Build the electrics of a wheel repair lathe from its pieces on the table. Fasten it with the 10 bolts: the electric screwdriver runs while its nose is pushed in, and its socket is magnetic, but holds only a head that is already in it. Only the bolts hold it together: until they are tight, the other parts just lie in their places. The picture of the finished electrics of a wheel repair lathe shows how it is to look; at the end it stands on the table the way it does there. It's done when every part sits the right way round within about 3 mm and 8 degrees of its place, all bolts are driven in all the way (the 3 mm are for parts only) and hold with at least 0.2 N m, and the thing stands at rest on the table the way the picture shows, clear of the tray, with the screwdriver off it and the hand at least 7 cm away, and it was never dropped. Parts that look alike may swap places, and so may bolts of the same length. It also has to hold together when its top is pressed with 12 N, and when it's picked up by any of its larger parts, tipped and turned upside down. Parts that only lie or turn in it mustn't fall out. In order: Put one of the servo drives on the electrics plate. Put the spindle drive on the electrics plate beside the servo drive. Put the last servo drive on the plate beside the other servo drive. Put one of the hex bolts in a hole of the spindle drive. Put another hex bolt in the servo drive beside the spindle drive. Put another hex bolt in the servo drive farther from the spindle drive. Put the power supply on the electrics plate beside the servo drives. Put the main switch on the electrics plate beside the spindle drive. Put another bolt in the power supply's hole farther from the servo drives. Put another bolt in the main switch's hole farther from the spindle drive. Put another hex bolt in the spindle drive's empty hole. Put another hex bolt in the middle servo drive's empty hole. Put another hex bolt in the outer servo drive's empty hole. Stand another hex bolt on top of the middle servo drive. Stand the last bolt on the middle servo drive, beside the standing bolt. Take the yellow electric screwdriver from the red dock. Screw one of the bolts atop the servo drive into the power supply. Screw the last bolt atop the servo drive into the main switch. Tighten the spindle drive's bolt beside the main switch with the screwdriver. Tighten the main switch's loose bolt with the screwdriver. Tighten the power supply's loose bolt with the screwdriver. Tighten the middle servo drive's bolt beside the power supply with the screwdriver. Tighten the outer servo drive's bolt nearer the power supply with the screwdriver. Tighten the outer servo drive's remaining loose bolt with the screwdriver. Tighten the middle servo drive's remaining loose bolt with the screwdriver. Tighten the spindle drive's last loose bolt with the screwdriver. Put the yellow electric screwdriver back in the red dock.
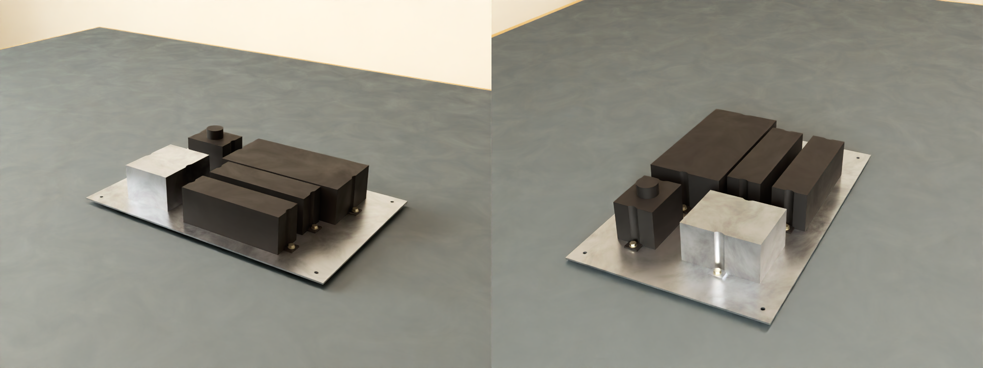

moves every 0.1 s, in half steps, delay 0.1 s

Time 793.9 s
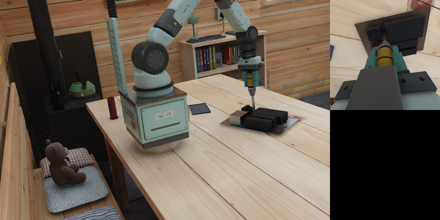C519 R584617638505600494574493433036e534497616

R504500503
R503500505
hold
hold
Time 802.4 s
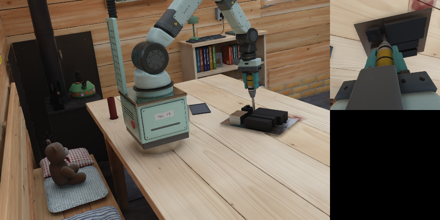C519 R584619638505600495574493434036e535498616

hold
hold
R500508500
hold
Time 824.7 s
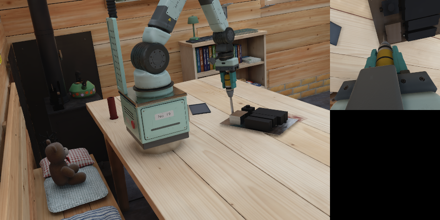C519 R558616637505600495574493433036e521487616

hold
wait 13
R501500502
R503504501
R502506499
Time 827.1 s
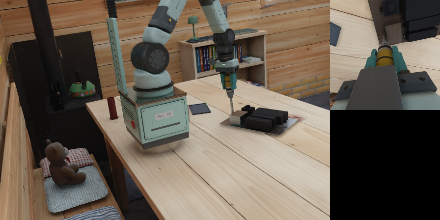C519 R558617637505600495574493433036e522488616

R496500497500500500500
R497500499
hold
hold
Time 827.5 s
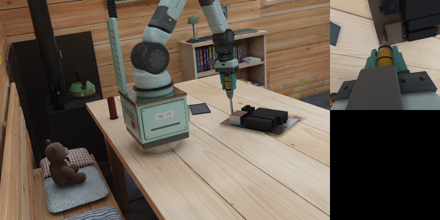C519 R558617636505600495574493433036e521487616

R500500500
hold
hold
hold
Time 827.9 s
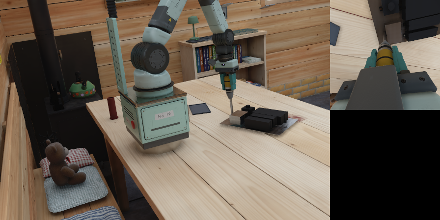C519 R558617636505600495574493433036e521487616

hold
hold
hold
hold
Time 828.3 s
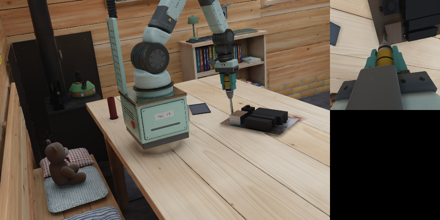C519 R558617636506600495574493433036e521487616

hold
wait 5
R498502501
R498508501
R498512501
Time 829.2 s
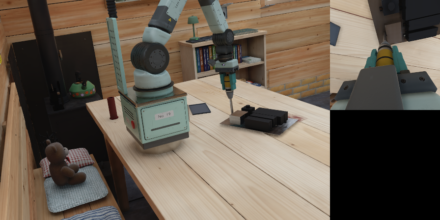C519 R558617636506600495574492433036e521487617

R502516499
hold
hold
hold
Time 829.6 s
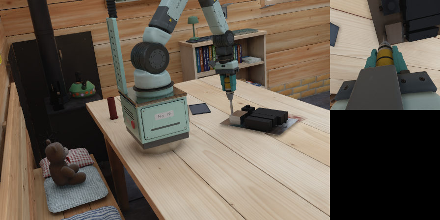C519 R558619636505600495574492433036e522488617

hold
R498506501
hold
hold
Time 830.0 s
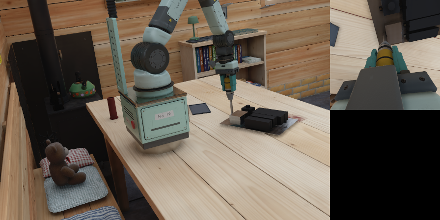C519 R558619636505600495574492433036e522488618

hold
hold
hold
hold
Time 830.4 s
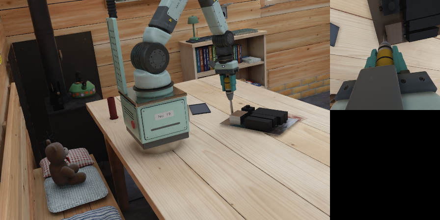C519 R558619636506600495574492433035e522488618

hold
hold
hold
hold
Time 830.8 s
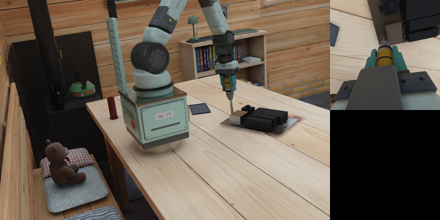C519 R558619636506600495574492433035e522488618

hold
hold
hold
R500506500
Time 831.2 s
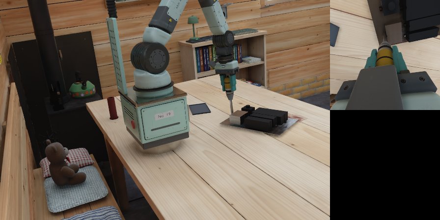C519 R558619636506600495574492433035e522488618

hold
R498506501
hold
hold
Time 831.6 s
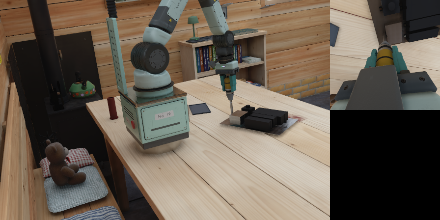C519 R558619636505600495574493433035e523489617

R499506498
hold
hold
R498506501
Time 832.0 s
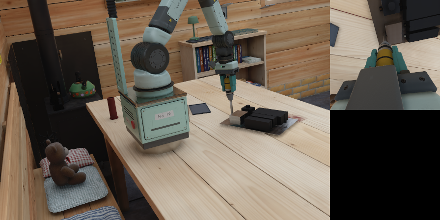C519 R558619636506600495574493433035e523489617

hold
hold
hold
hold
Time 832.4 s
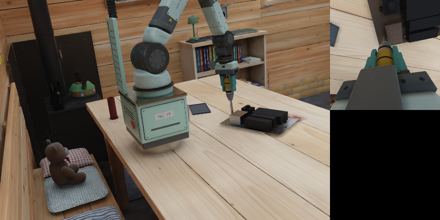C519 R558619636506600495574492433035e523489618

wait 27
R500504500
R500500500
R499498498
R497500499
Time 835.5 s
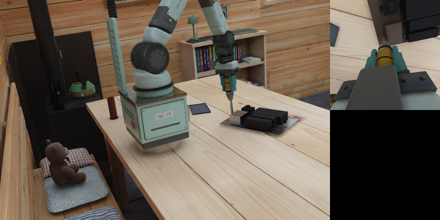C519 R558619636505600495574493433035e522488617

hold
hold
R499504498
R499508498
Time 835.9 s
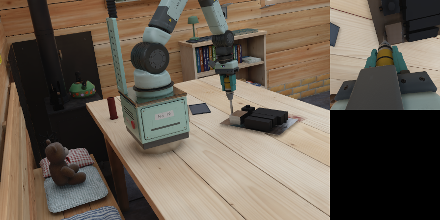C519 R558618636506600495574493433035e522488617

R500510500
R498510501
hold
hold
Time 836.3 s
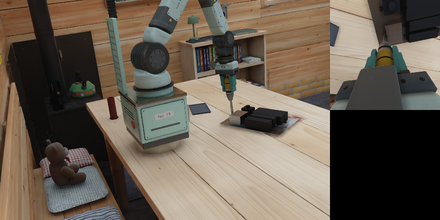C519 R558619636506600495574493434035e523489618

hold
hold
hold
hold
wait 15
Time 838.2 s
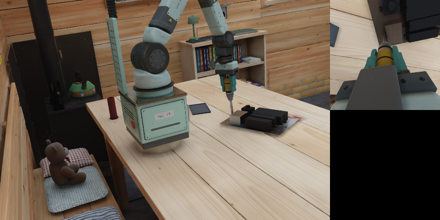C519 R558619636506600495574492433035e523489618

hold
hold
hold
hold
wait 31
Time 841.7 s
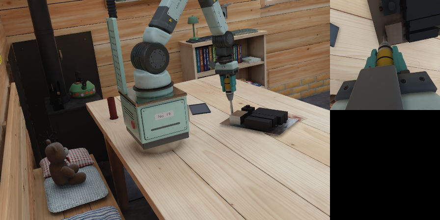C519 R558619636506600495574492433035e523489618

hold
hold
hold
hold
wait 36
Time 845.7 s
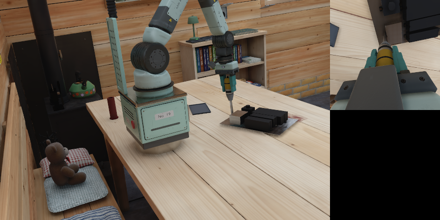C519 R558619636506600495574492433035e523489618

hold
hold
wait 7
R499502498
R500498500
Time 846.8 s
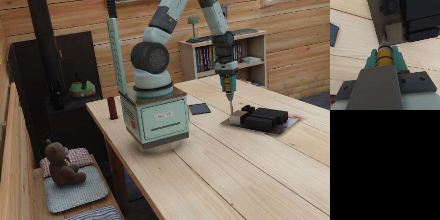C519 R558619636506600495574492433035e523489618

R500498500
R498498501
hold
hold
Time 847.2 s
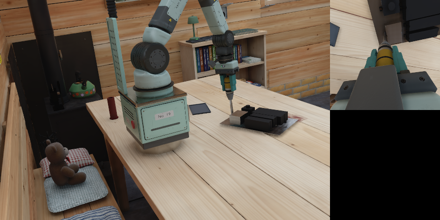C519 R558618636506600495574493433035e522488617

hold
hold
hold
hold
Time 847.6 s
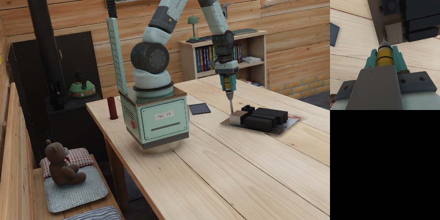C519 R558618636506600495574492433035e522488617

hold
hold
hold
hold
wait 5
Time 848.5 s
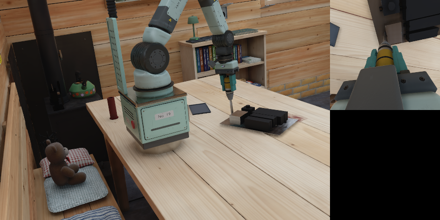C519 R558618636506600495574492433035e522488617

hold
hold
hold
hold
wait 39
